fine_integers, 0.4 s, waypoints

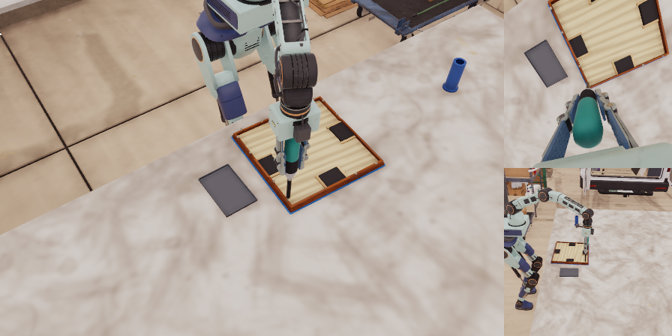R 624 -302 171, 0 0 -100, 22 98 0, 35. Base. Camera 1214 -796 1099, -53 34 -78, 56 83 -1
62371,-30202,17105,-3505,-31189,-16,3488,0,0,0

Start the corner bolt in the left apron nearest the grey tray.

62397,-30207,16873,-3496,-31205,-10,18,0,-15,-1
